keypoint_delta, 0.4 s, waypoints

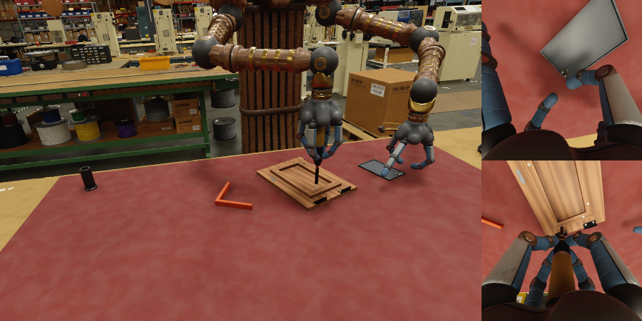R 230 415 866, 1 100 -2, 82 -1 -58, 24, tips 0 -21 177, 23 1 178, 0 22 178, -21 2 178. L 597 543 982, 0 100 0, -55 0 84, 30, tips 0 25 163, 146 0 157, 0 -25 163, -146 0 157. Base. Camera 589, -2 44 90, 100 5 0

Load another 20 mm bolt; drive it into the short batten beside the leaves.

R500506500512500492489501508t499527482i467500479m499463475r535498476 L500500500502500496497501504t500500500i500500500m500500500r500500500 B500500500
